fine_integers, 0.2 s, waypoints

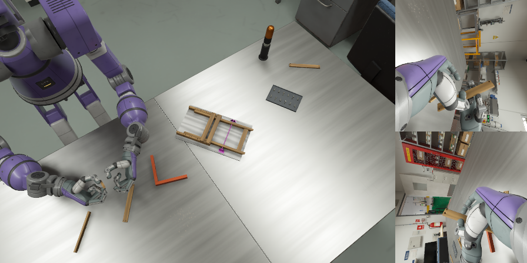R 493 10 214, 12 97 20, 87 -1 -50, 6, tips 17 33 107, 18 61 107, 6 45 63, -10 43 56. L 490 20 180, 18 -93 31, -87 0 49, 18, tips 17 -24 106, 17 -70 108, 6 -43 75, -10 -40 66. Base. Camera 896 149 1100, -39 23 -89, 55 83 -3
49322,1048,21356,-12927,-6330,-9671,559,1720,3253,10654,1804,6143,10747,633,4481,6270,-1024,4274,5635,49047,1980,18014,12112,-5389,10385,1784,1674,-2385,10617,1702,-7013,10793,645,-4325,7456,-974,-4034,6583,0,0,0

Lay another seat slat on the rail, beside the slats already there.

49310,1043,21362,-12929,-6329,-9673,0,1762,4047,10285,1990,5295,10329,631,4482,6263,-1022,4276,5679,47931,433,18659,11846,-5299,10436,1737,1670,-2379,10616,1704,-7017,10789,646,-4329,7379,-973,-4040,6506,2,-6,0
